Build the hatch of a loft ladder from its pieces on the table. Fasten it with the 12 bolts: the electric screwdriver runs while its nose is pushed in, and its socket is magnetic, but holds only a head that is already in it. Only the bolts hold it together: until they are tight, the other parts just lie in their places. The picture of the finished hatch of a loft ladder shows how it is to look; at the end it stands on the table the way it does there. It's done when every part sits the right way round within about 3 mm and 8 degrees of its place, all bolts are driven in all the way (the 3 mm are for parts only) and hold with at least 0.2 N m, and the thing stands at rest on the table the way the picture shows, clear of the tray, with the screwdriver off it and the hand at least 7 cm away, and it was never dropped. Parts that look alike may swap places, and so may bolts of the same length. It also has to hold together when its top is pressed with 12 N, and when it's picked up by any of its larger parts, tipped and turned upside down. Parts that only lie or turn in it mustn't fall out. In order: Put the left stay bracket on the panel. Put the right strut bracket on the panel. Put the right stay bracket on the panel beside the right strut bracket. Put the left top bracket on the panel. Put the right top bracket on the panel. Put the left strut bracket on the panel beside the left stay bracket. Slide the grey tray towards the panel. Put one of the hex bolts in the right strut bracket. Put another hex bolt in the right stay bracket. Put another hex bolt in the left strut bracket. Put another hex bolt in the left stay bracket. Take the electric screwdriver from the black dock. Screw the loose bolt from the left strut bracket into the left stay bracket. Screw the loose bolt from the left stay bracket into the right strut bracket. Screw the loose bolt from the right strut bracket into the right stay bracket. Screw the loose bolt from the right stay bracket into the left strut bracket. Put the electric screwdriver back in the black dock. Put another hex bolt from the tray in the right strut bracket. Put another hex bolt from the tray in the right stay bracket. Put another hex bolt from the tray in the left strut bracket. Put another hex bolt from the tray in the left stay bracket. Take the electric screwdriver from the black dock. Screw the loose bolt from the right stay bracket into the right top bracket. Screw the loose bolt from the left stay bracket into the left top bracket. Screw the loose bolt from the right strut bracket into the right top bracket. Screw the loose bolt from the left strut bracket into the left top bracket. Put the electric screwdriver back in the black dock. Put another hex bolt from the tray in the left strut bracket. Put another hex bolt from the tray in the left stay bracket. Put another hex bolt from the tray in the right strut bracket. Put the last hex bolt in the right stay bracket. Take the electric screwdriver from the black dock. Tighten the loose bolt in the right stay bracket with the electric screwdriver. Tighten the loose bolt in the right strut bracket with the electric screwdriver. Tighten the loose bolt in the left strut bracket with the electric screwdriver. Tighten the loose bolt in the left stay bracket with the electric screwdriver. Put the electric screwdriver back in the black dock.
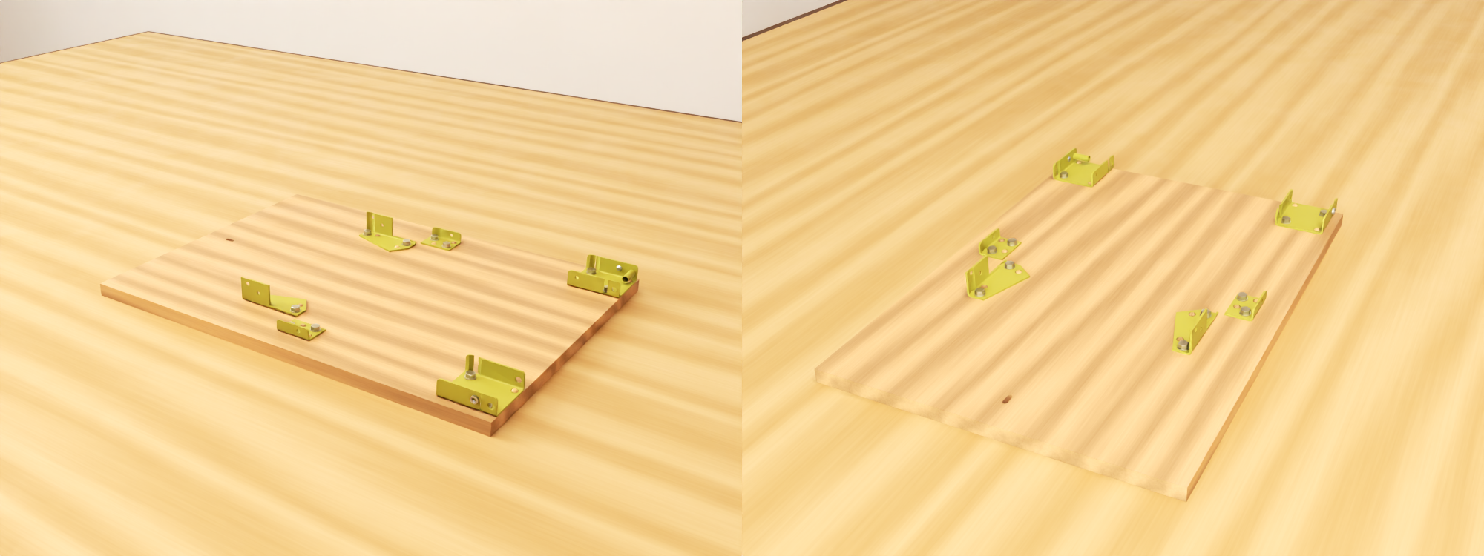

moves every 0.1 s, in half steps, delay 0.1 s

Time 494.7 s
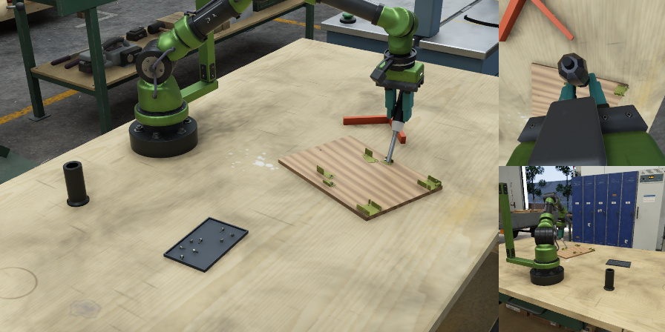C529 R581660596510599509584496447028e503585613

R498492496508500494500
R501494501
R502492504
R502490504
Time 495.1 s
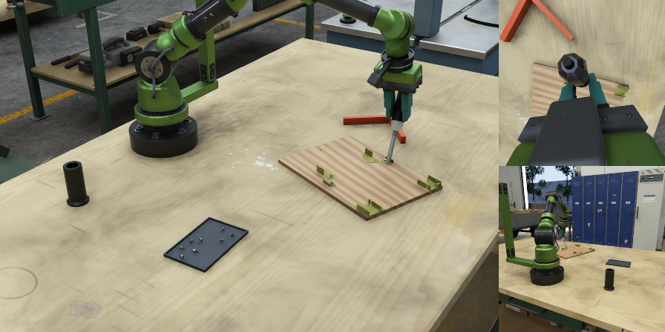C529 R580659595513598515584497446028e501584610

R503490503
R503490503
R503488503
R503486506
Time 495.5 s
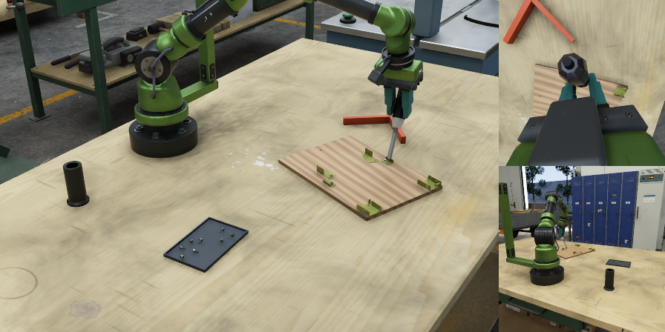C529 R581657596513598515584497446028e501583610

R503488506
R502490504
R501492501
hold
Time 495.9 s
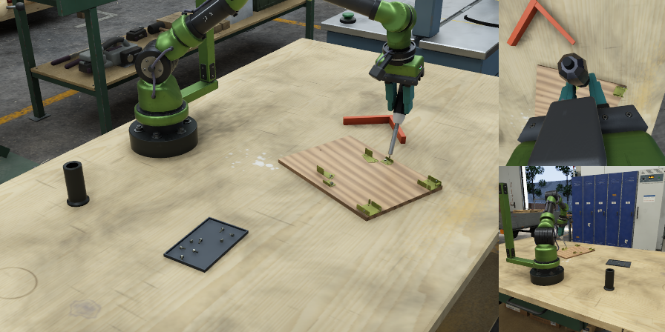C529 R581655597513598515584497446028e501583611

hold
hold
hold
hold
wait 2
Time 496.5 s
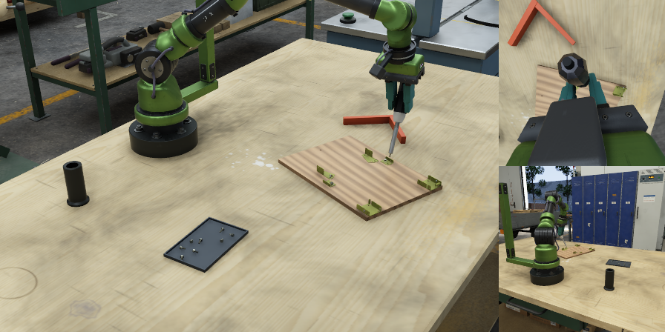C529 R581654597513598515584497446028e501583611

hold
hold
hold
hold
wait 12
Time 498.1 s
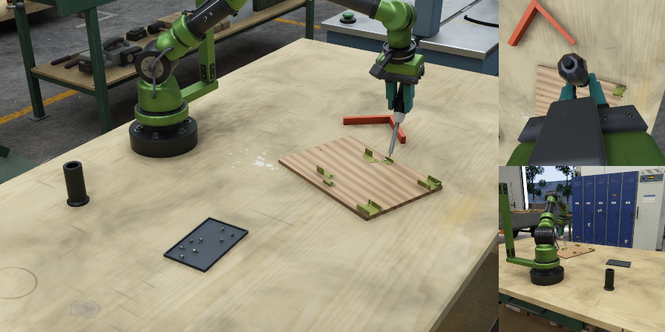C529 R581654597513598515584497446028e501583611

hold
hold
hold
hold
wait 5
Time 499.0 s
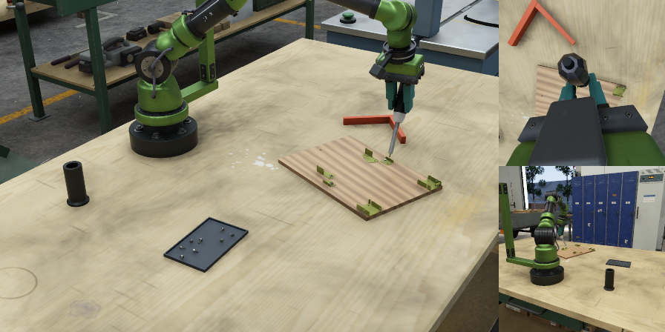C529 R581654597513598515584497446028e501583611

hold
hold
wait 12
R494496500501502501500
R486490500503508500500
